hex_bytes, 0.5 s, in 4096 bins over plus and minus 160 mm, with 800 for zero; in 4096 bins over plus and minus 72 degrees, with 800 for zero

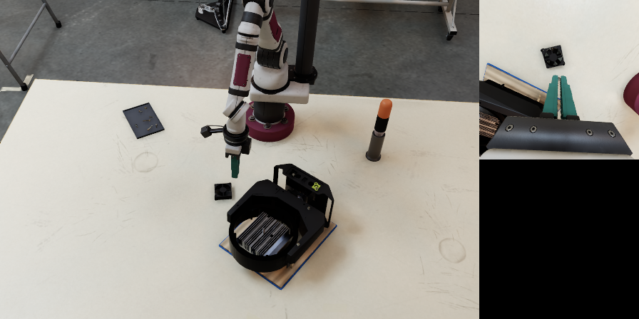R -18 1184 1049, -2 100 0, 23 0 97, 5. Camera 1267, 0 73 68, 100 0 0

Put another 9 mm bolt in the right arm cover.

4C861E4BC82680B339FFB
